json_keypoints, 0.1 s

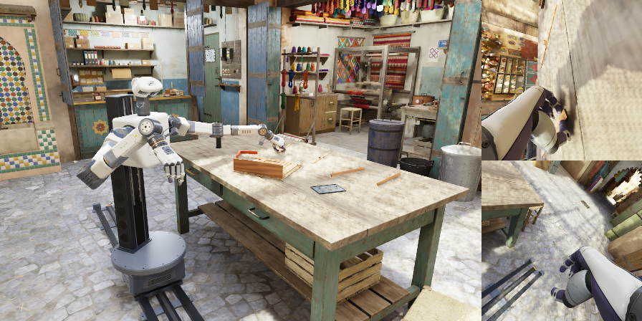R 561 -460 183, 0 0 -100, 97 -26 0, 21, tips 15 22 125, 15 72 125, 7 43 75, -10 40 66, -21 39 59. L 603 779 1, 2 58 -82, -100 3 0, 5, tips 18 -32 107, 18 -60 108, 7 -43 67, -10 -40 60, -21 -39 54. Base. Camera 1270 -1443 609, -39 88 -28, 92 40 -1
{"right": {"points": [560.1, -460.4, 302.7, 540.9, -455.0, 182.6, 580.3, -465.6, 182.7], "thumb": [14.7, 22.0, 124.6], "index": [14.8, 72.2, 125.3], "middle": [6.7, 43.4, 74.6], "ring": [-9.9, 40.0, 66.3], "little": [-21.0, 38.8, 59.4]}, "left": {"points": [600.8, 709.8, 98.9, 590.2, 779.6, 1.0, 615.3, 778.8, 0.9], "thumb": [17.6, -31.7, 106.6], "index": [18.4, -60.1, 107.8], "middle": [6.7, -43.3, 67.1], "ring": [-10.0, -40.1, 59.6], "little": [-21.1, -39.4, 53.7]}, "base": [0.0, 0.0, 0.000]}

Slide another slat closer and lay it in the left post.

{"right": {"points": [560.4, -460.4, 302.6, 541.3, -454.8, 182.5, 580.6, -465.4, 182.7], "thumb": [14.8, 21.9, 124.6], "index": [14.8, 72.1, 125.3], "middle": [6.6, 43.4, 74.7], "ring": [-9.9, 40.1, 66.6], "little": [-21.0, 38.9, 59.3]}, "left": {"points": [601.3, 710.0, 97.8, 593.2, 779.7, -0.1, 613.2, 779.1, -0.1], "thumb": [18.2, -34.6, 104.6], "index": [19.1, -56.1, 106.0], "middle": [6.7, -44.3, 64.6], "ring": [-9.9, -42.2, 56.8], "little": [-20.9, -40.0, 52.8]}}
